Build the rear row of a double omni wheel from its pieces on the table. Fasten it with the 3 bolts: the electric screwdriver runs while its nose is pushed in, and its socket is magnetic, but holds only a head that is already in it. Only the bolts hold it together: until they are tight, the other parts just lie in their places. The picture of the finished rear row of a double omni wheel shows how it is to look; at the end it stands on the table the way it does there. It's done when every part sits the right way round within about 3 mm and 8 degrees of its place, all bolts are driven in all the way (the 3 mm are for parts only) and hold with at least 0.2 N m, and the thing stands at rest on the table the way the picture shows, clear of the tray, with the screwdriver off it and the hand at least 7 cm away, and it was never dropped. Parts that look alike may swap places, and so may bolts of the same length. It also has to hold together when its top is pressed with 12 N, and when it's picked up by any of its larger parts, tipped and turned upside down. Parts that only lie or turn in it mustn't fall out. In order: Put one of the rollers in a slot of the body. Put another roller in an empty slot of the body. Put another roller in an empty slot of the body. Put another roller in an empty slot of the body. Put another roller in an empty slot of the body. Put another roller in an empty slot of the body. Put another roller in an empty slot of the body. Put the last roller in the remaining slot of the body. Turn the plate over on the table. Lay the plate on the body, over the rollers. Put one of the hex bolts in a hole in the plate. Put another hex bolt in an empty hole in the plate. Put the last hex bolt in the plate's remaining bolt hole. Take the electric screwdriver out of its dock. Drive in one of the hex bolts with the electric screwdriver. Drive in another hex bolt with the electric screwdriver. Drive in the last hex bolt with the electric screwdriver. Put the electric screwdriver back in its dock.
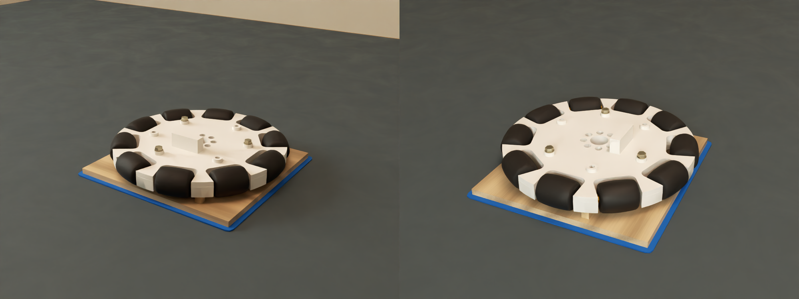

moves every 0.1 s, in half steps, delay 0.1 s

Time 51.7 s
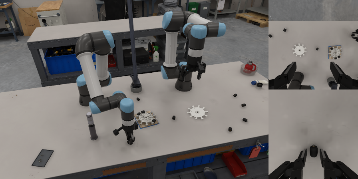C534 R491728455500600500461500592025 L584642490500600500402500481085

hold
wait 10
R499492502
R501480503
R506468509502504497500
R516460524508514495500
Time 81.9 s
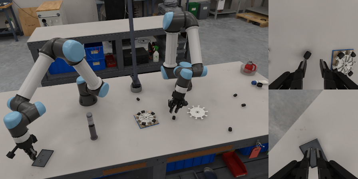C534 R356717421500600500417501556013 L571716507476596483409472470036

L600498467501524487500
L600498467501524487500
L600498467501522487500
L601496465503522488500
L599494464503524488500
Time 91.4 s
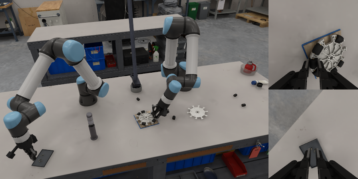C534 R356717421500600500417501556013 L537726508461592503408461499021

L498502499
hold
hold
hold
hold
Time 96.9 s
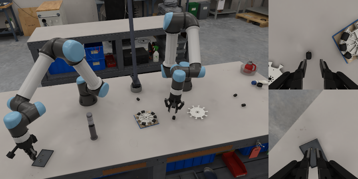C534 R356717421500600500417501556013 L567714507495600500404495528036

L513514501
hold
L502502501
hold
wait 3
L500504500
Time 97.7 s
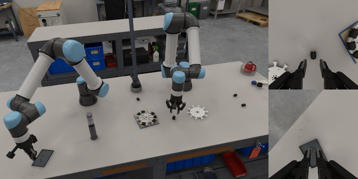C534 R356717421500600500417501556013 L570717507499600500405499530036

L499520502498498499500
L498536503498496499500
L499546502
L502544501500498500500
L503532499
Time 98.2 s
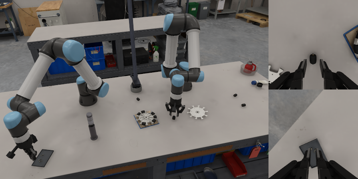C534 R356717421500600500417501556013 L570725507500600500404500529036

L503516499
L501506498
L500502500
hold
L500500500500500500464
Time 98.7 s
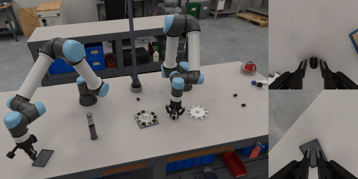C534 R356717421500600500417501556013 L570728507500600500404500528036

L500500500
hold
hold
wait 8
L500496500
L496482500
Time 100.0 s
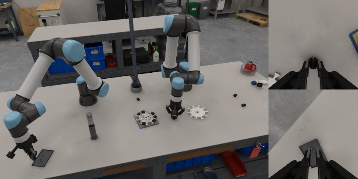C534 R356717421500600500417501556013 L570728507500600500404500528020

L487468499501498498500
L464460497501496494500
L440462499505494489500
L417468501505492484500
L406474504505490484500
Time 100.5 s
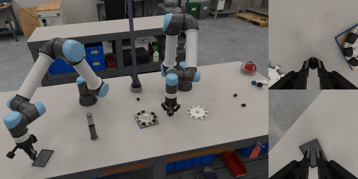C534 R356717421500600500417501556013 L560719507506600502403505524020

L405482503505488484500
L401488501505488484500
R500500500 L398496502505490484500
L398498502503490483500
L400498503503490483500
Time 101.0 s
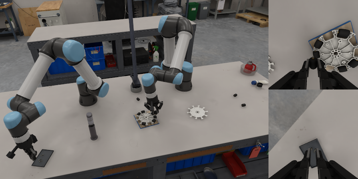C534 R356717421500600500417501556013 L533716508522597507403521515020

L404500500503490483500
L404504500503490483500
L412510498502490485500
L427516498502492489500
L448522497502496492500
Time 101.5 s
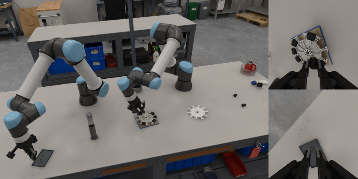C534 R356717421500600500417501556013 L508716508537592512407536506020

L473524498500498496500
L491522499
L498512499
hold
L500500500
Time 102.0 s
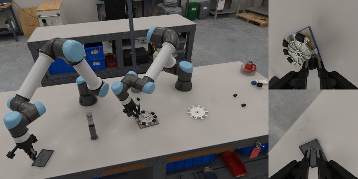C534 R356717421500600500417501556013 L502721508539591513408539505020

hold
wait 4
L501506498
L503514495
L502518497
L501514498
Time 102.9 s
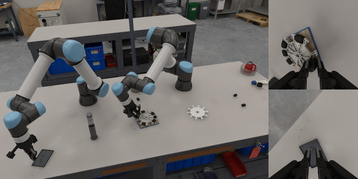C534 R356717421500600500417501556013 L503723507539591513408539505020

L500510500497500501500
L500508500
L500506500500500500500
L498506499
L501508498496500500500
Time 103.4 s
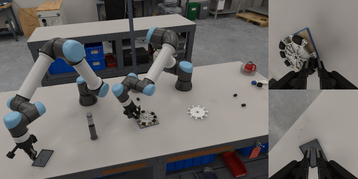C534 R356717421500600500417501556013 L503725507539591512408539505020

L501508498490500501500
L500506500484500500500
L499506502479500499514
L500504500486500501508
L500500500
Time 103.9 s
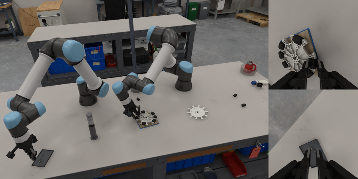C534 R356717421500600500417501556013 L503726508539592501408539500027

hold
hold
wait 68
L497490501
L493474500
L511464502499504502500
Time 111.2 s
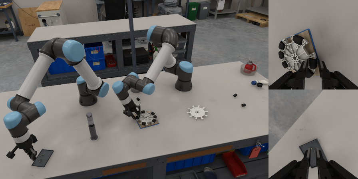C534 R356717421500600500417501556013 L502726508539592500408539500028

L548466506502508504508
L582470508504510505500
R500500500 L598478508506512506500
L606484510506512506500
L608492514505512503500
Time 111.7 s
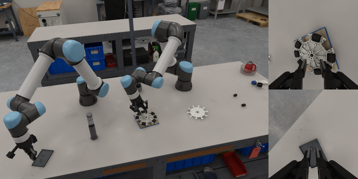C534 R356717421500600500417501556013 L514718509536593499407536506036

L608496514505512503500
L607498509504512505500
L609496505504514505500
L607494504504514505500
L607492509505512503500
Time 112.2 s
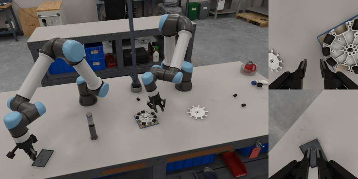C534 R356717421501600500417501556013 L546716512530595500407529520036

L607492513503512502500
L606494518502512504500
L607496520504514505500
L607498520505514503500
L609498521503512502500
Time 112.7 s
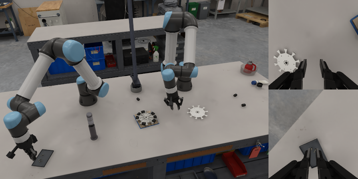C534 R356717421501600500417501556013 L572715515525597499408524531036

L609498521502512504500
L610496520502514504500
L609496521503514502500
L604496526503512502500
L603496530503512502500
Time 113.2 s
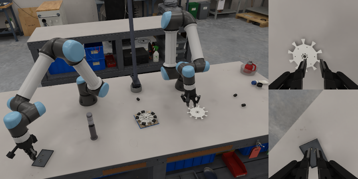C534 R356717421501600500417501556013 L605714521519598499412518545036

L601498533502512504500
L604498537502514504500
L603498539503514502500
L603498542505512503500
L602498541504512505500
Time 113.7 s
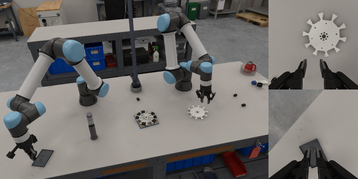C534 R356717421501600499417501556013 L633714530514599498418513556036

L597498540502514504500
L595494544503514502500
L593494547503512502500
L595496551502512504500
L593500552502512504500
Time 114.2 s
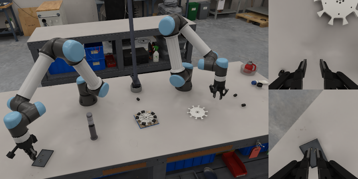C534 R356717421500600499417501556013 L659713542509600499425508566036

L590502552502514504500
L593502552502514504500
L595502551502512504500
L599502553502512504500
L596506554502512504500
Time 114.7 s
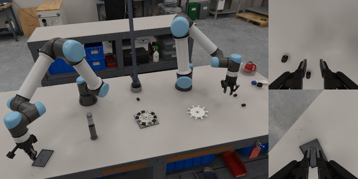C534 R356717421500600500417501556013 L684713556504600499433503575036

L588510551502512504500
L576510541501510503500
L554510526502506501500
L533512515500504500500
L515510507
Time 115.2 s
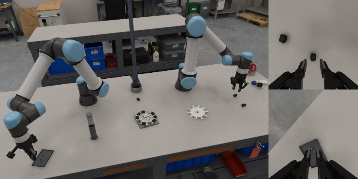C534 R356717421500600500417501556013 L705715567500600499441500581036

L503506502
hold
hold
hold
hold
hold
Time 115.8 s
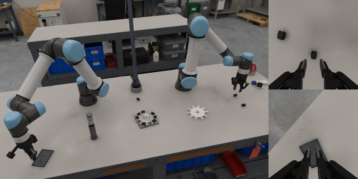C534 R356717421500600500417501556013 L707717568500600499442501581036

hold
L499514502502502501500
L499530502502504501500
L497542501500504500500
L497544501498504499500
L500534500
L500520500
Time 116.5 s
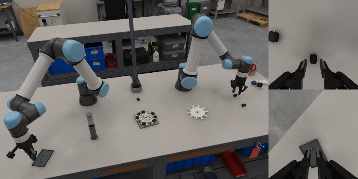C534 R356717421500600500417501556013 L707725569500600499444500583036

L500508500
hold
hold
L500500500500500500464
hold
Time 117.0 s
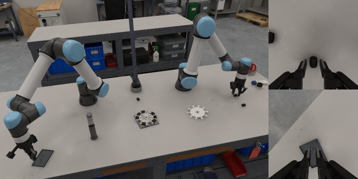C534 R356717421500600500417501556013 L707728569500600499444501583036

hold
hold
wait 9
L498490499
L492474498
L471464490503502499500
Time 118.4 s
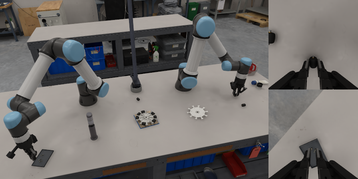C534 R356717421500600500417501556013 L706726569500600499444501583020

L444464477504502500500
L424468468506502501500
R500500500 L414474464506504501500
L408480463506504501500
L406488462508504502500
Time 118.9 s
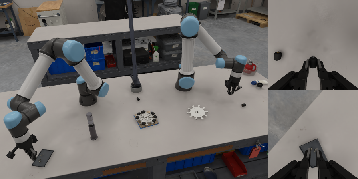C534 R356717421500600500417501556013 L691718562501600503446498584020

L404494458508504502500
L405498456506504501500
L405500456505504503500
L407502457505504503500
L404502458505504503500
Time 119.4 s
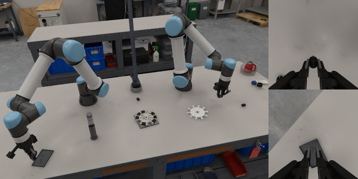C534 R356717421500600500417501556013 L663716550500599510449492586020

L402498457505504503500
L405496456505502503500
L405498456505502503500
L402498457505504503500
L404496458505504503500
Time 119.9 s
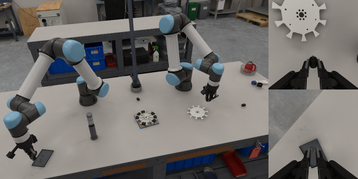C534 R356717421500600500417501556013 L639716540500599515452487587020

L404494458507504504500
L403498460507504504500
L401500459505502503500
L400498456505502503500
L402498453507504504500
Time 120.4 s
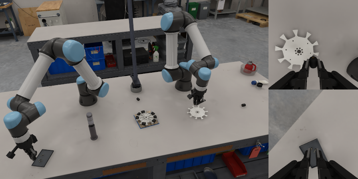C534 R356717421500600500417500556013 L610715528501598522455480587020

L404500454507504504500
L404502454505502503500
L407502457505502503500
L408500458507504504500
L403498455507504504500
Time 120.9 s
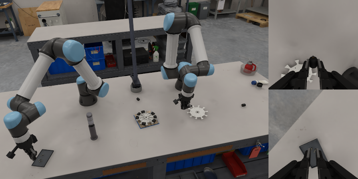C534 R356717421500600500417500556013 L585714517501596528458475587020

L401498454507502504500
L401500454507502504500
L405502456505502503500
L402502457505502503500
L400502456507504504500
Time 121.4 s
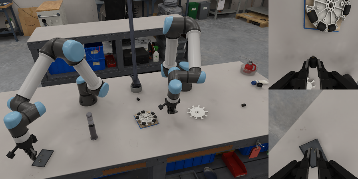C534 R356717421500600500417500556013 L558714505501594534461469587020

L399504455507504504500
L399506455507502504500
L404506458505502503500
L419514465505502503500
L436524475505502503500
